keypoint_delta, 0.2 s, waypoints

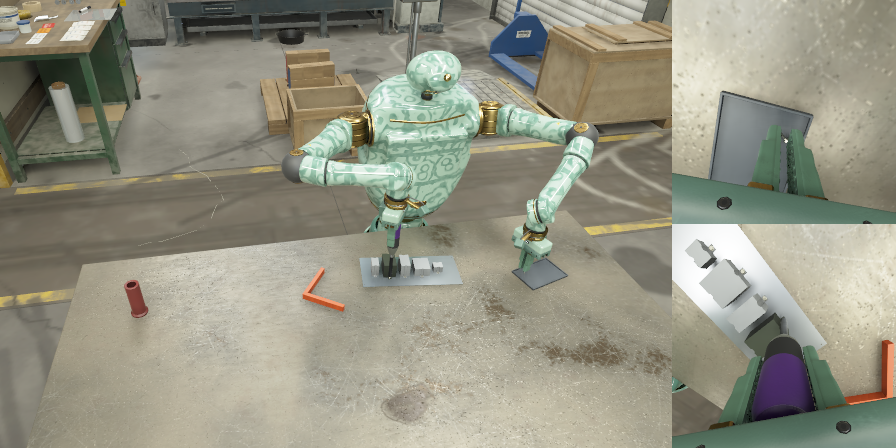R 177 922 1182, 1 100 0, -38 0 -93, 37. L 602 1050 1209, 0 100 0, -49 0 87, 8. Base. Camera 1090, 1 59 80, 100 -1 0

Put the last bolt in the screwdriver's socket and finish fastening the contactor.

R501499501491500483505499513 L500500500498500504502500496 B500500500
